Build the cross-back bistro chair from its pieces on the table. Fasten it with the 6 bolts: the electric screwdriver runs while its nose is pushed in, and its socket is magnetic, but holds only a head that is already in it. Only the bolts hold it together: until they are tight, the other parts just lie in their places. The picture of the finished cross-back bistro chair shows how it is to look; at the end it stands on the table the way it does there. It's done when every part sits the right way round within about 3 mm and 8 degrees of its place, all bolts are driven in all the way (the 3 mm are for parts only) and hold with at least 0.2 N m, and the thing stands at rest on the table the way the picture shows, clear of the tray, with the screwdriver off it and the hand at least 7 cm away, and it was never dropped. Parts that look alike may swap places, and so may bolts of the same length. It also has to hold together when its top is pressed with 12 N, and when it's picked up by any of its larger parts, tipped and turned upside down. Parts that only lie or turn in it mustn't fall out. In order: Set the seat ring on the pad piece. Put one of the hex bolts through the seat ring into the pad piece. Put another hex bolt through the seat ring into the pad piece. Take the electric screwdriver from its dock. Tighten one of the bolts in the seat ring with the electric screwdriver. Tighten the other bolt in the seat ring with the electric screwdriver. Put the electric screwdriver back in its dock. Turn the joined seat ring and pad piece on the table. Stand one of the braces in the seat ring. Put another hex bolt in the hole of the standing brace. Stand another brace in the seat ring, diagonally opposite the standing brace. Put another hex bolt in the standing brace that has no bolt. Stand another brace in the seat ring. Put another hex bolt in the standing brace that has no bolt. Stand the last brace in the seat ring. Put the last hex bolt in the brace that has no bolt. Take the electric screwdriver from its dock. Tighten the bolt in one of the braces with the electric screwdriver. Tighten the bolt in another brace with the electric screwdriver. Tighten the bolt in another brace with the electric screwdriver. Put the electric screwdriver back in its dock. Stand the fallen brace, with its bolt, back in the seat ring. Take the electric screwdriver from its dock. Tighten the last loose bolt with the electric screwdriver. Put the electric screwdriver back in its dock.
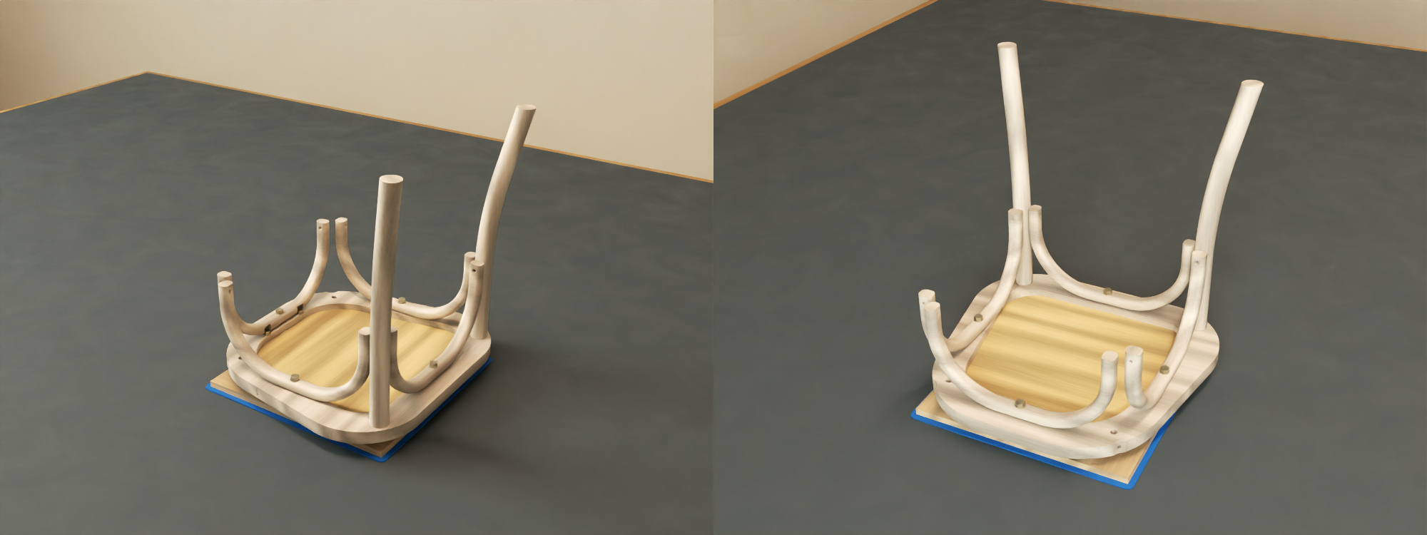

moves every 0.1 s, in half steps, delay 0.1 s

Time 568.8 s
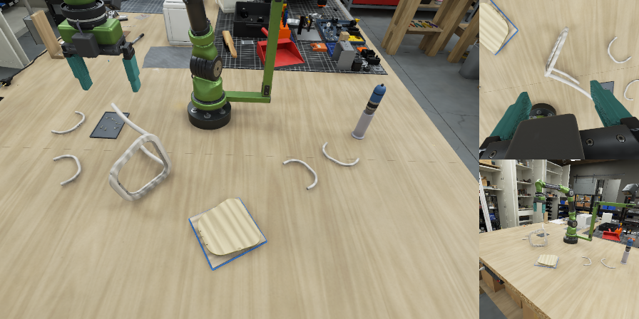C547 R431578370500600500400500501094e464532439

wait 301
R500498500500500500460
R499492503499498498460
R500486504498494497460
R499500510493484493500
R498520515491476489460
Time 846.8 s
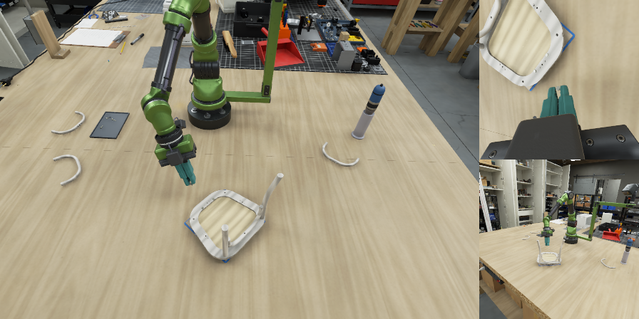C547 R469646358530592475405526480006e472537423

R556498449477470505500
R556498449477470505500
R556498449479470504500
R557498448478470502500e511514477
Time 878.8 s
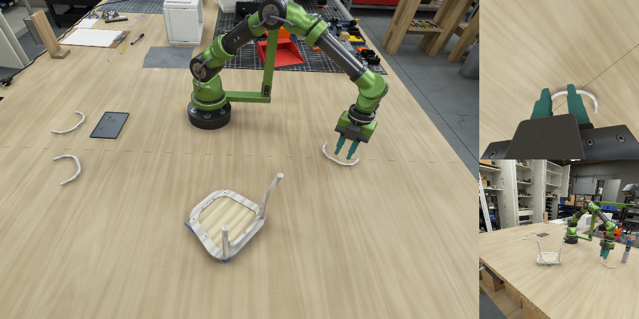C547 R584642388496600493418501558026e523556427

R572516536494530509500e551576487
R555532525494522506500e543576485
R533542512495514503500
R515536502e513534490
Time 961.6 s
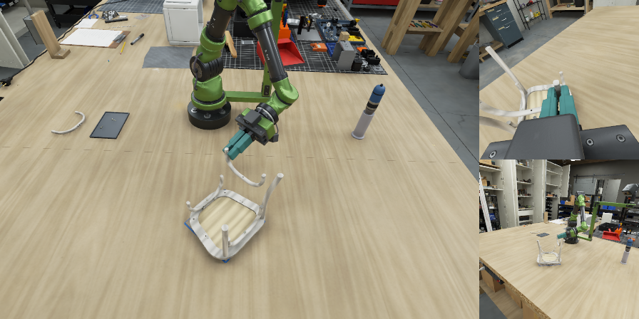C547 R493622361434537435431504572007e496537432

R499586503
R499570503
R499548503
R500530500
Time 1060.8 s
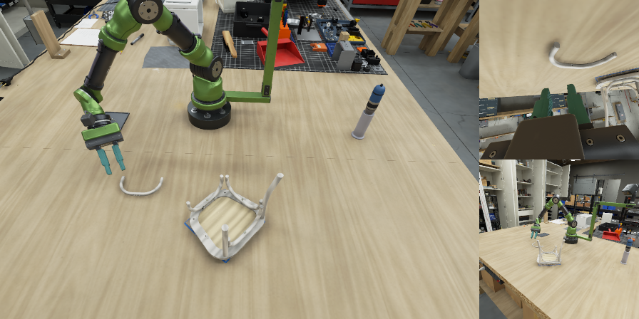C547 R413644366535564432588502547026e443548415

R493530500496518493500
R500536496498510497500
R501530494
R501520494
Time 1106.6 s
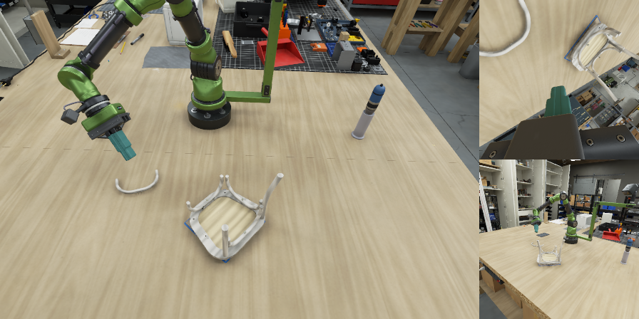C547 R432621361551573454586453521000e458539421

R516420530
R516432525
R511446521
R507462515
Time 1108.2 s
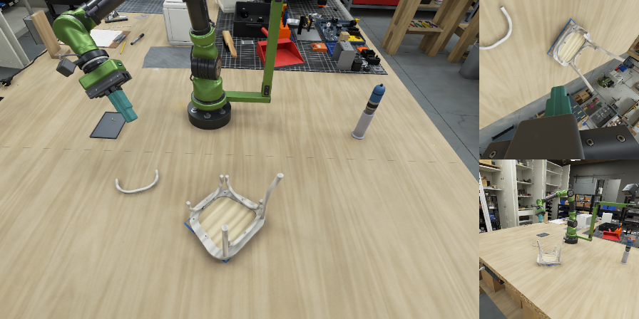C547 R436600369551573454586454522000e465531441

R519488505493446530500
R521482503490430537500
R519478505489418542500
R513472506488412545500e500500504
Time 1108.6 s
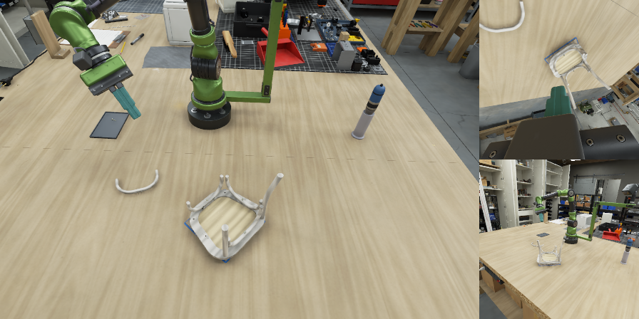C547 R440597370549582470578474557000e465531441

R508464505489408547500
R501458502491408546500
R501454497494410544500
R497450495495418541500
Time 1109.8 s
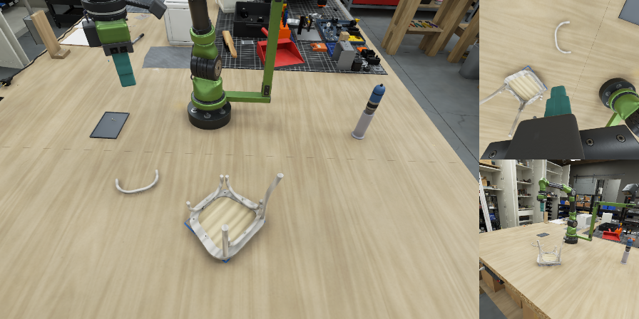C547 R440575369499600498458501591000e468531442

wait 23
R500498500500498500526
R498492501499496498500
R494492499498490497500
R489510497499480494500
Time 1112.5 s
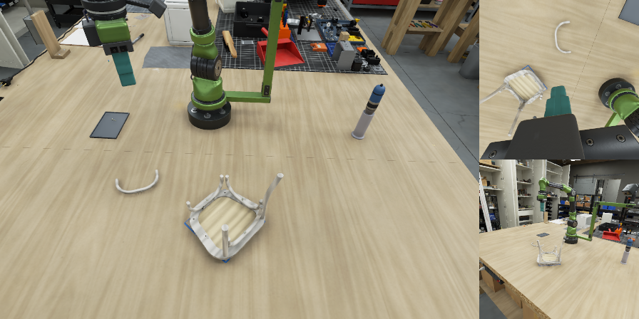C547 R440574369500600498457502590000e467531442

R483530496496472490500
R482542497494466490500
R485544498494464490500
R486542497494466490500
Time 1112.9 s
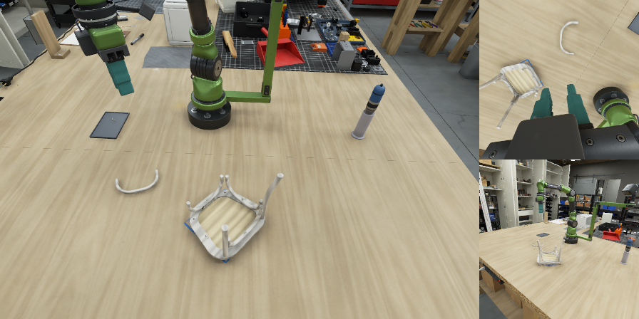C547 R437579369507600496441507580026e466531441

R488540496492466491500
R486538497490466492500
R485538498490466492500
R485538498489466490500
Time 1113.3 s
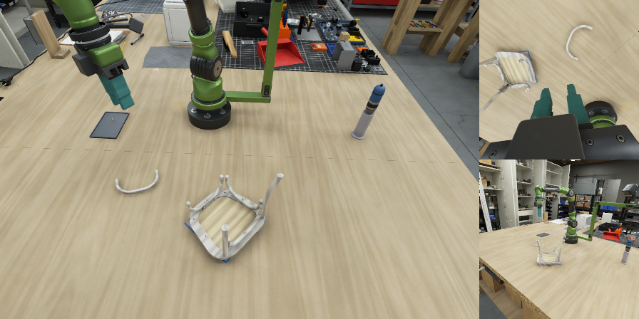C547 R434588368515599493423516561026e464532440

R485538495488466491500
R485538495486468492500
R485540495486468492500
R486540497484466493500
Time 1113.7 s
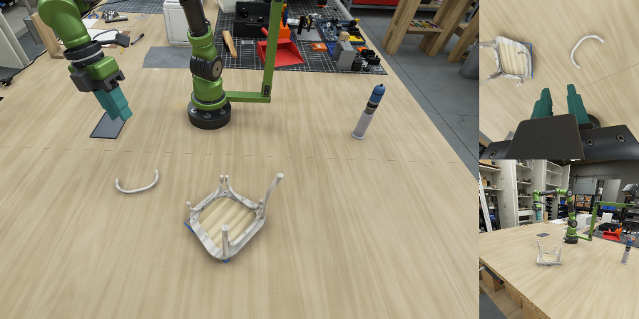C547 R431597367524596489411527538026e461533437

R483538496485466495500
R483538496485468495500
R483538496482468494500
R482538494481468495500
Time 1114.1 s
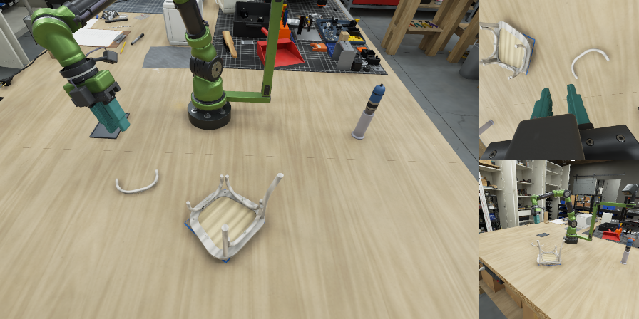C547 R428605366532594486407534511026e457534434

R482540494481470495500e466512491
R485540495481470495500
R486538497479470497500
R486536497479470497500
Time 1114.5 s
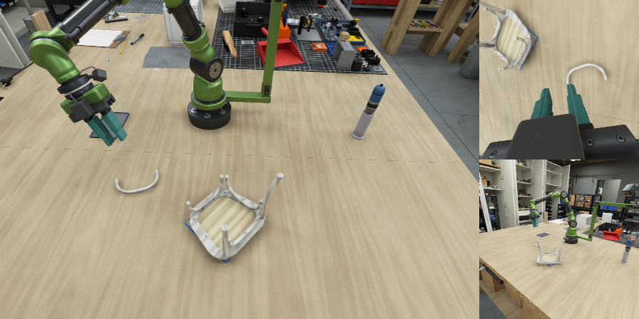C547 R424614365540590481409537484026e450537431

R485536495477470498500
R485538495477472498500
R485538498476472499500
R485536495476472499500
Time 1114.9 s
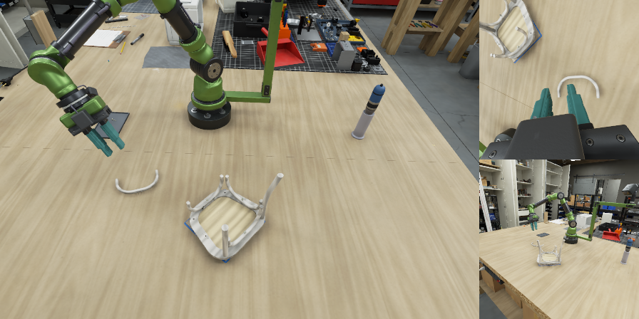C547 R421622364547585476416535458026e443540429

R485536495477472500500
R485534495475474501500e473522486
R483534496474474500500
R483538496472474501500e470526486
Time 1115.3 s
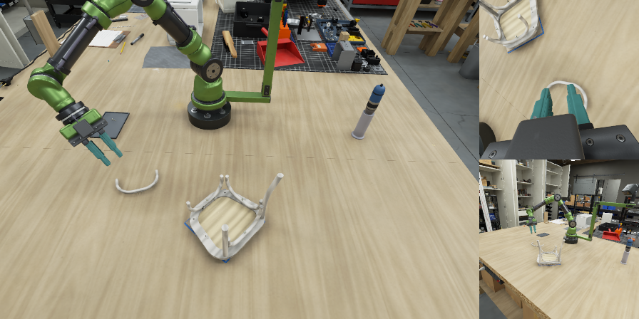C547 R418630363553580471428525436026e435545427

R483542496473476502500
R485544495473476502500e468530487
R485546495473478502500
R491554494480484503500e474534481
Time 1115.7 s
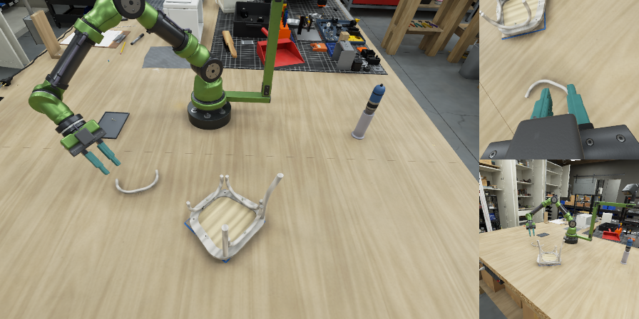C547 R414639362559574466442510419026e428552424

R496554493487490501500
R501544497
R502528499
R502516499
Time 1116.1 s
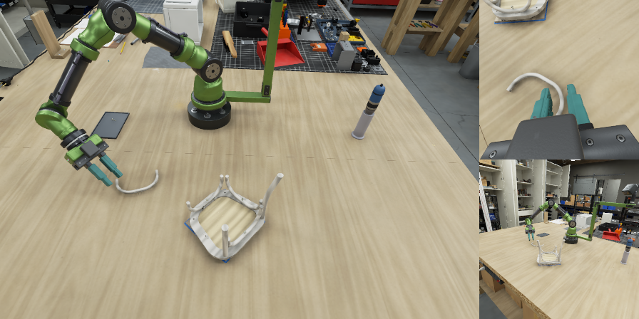C547 R413649361562570464449500414026e422559421

R502508499
R500504500
hold
hold
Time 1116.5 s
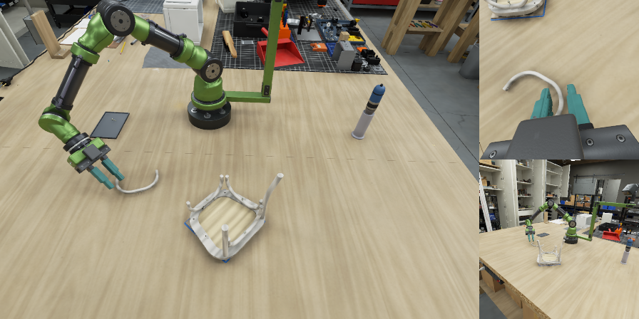C547 R413652361561570464449500414026e422560420

hold
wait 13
R504508500498500501500
R506518499
R507524496
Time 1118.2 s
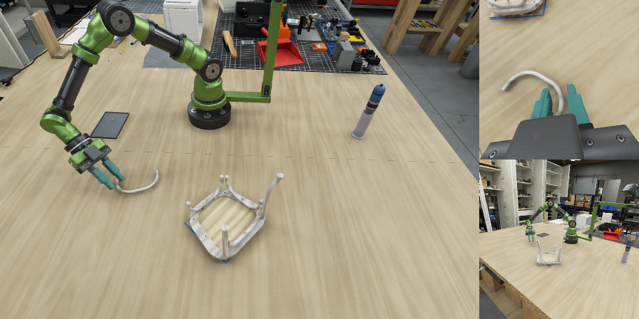C547 R414653361561570463449500414026e422560420

R507522496e500510486
R507520496
R505516497
R503510498
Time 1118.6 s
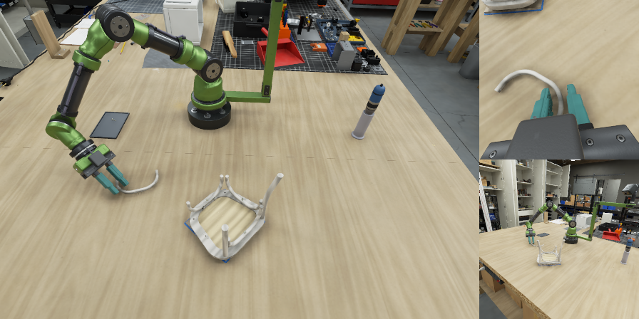C547 R415658360561570463449500414026e421562418

R502506499
hold
hold
R500500500500498500474
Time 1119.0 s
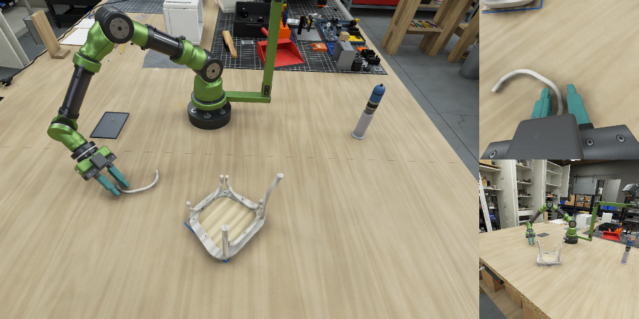C547 R416659360561570463449500414026e421563417

hold
hold
hold
hold
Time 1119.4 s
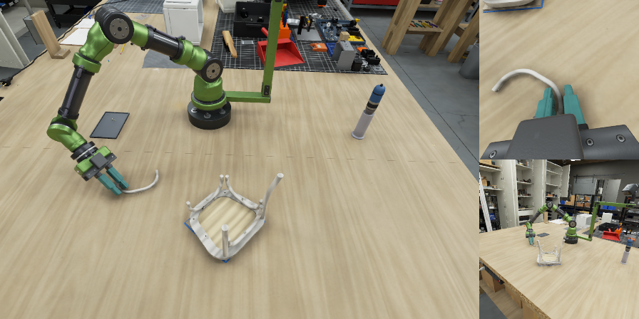C547 R416659360561570464449500414011e421563417

hold
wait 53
R500496500
R500482500
R501464497500502500500
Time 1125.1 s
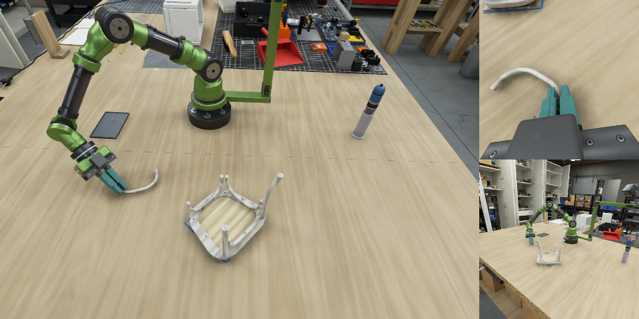C547 R416658360561570464449500414008e421563417

R500450486505504497500
R502446468512506493500
R508464448520510487500
R514486435525514484500
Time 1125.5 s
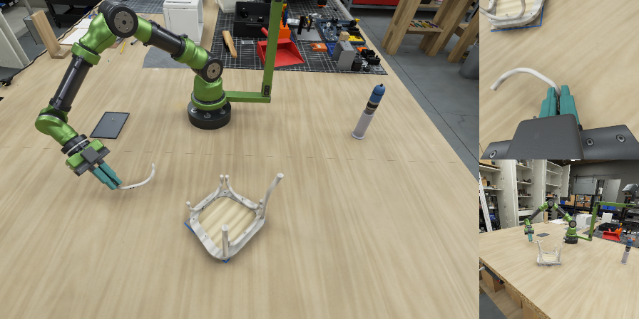C547 R416648355562570466446507416008e424559417

R521496435527514483500
R524496443529514482500
R525496449530516484500
R528496454529516487500
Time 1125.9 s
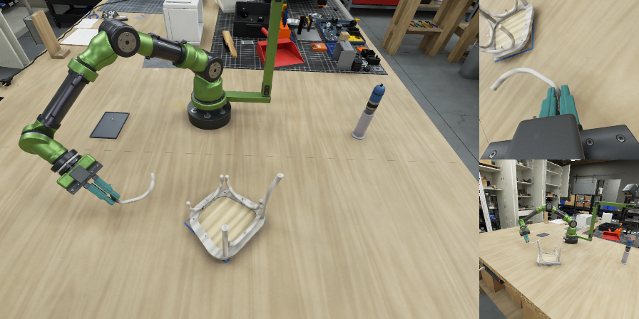C547 R420647342568568474440532426008e426567408

R532496457529516487500
R532498461531514485500
R534496465532514487500
R538494467533514489500
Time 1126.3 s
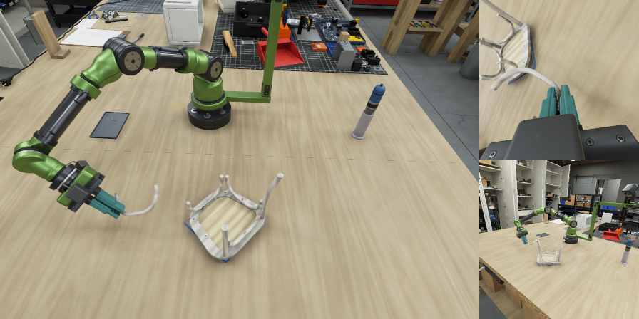C547 R427646333573566482437554444008e429574400

R542494469531514490500
R544496473531514490500
R545496477532514492500
R545498482534512493500
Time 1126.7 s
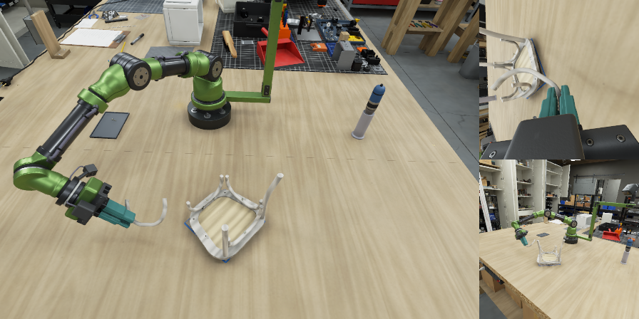C547 R436645326576564491437570466008e433581393

R544498484534512493500
R545496489535512495500
R545496493535512495500
R546496498536512497500
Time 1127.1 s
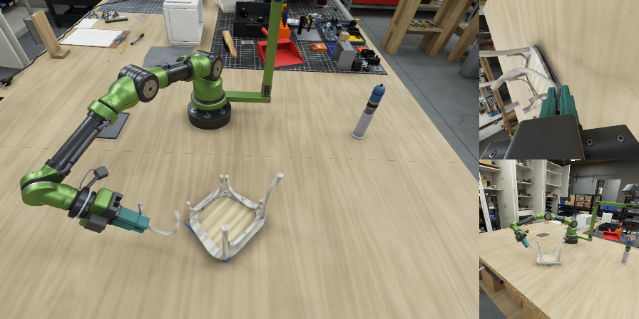C547 R446644323578562500438578491008e438586389

R547498504534512498500
R548498505535510499500
R547496508535510499500
R549496510536510501500
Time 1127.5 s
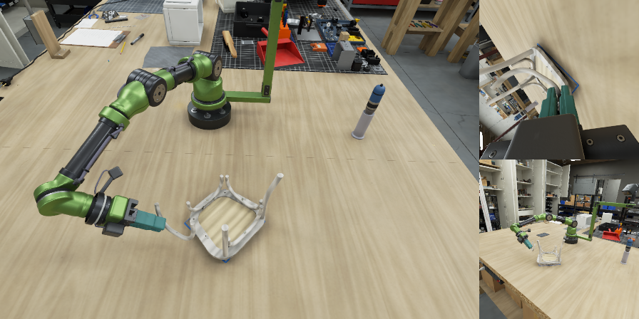C547 R456643324579560510439577518008e443587386

R550496516534510502500e540484492
R548502524533510503500
R542512526527508502500
R532524520520504502500
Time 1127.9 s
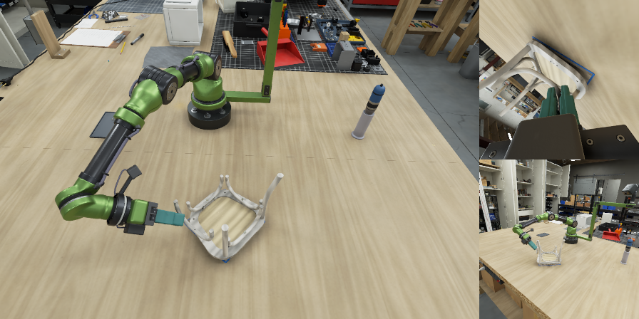C547 R467643328579558519440569541008e451584384

R517528513510502501500
R507526503
R502518499
R499510498
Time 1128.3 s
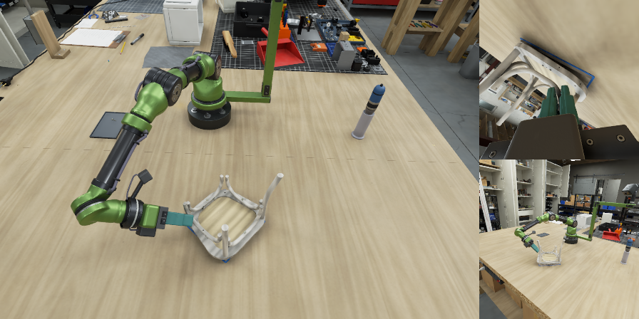C547 R470649330579557522440565546008e454584383

hold
hold
R500500500
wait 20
R503502501
R508506497
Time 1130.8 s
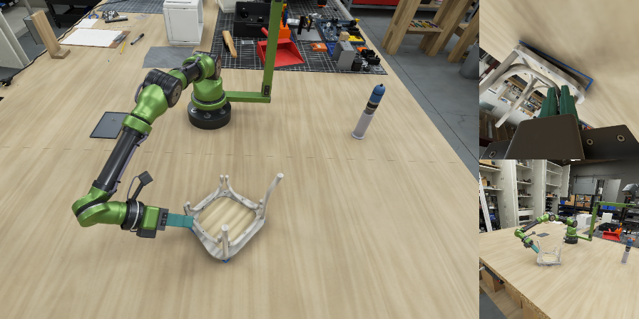C547 R470650330579557522440566546008e454585383

R510506496
R505506497
R502506499
R500506500
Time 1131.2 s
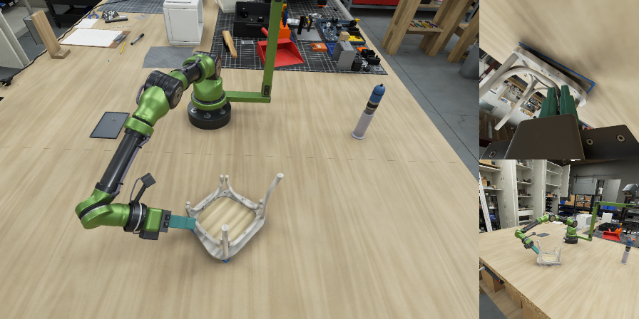C547 R472651330579557522440565546008e455586382

R500504500
R500504500
R500504500
R500504500
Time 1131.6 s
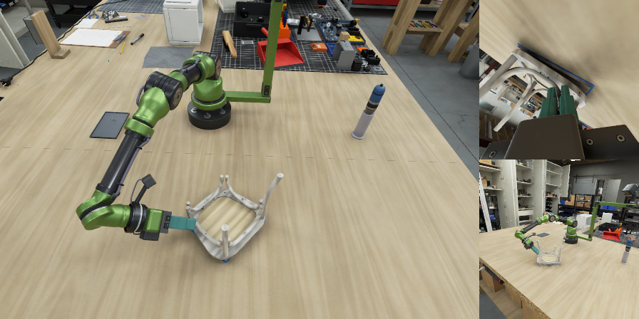C547 R472652330579557522440566546008e455587382

hold
hold
hold
R500502500
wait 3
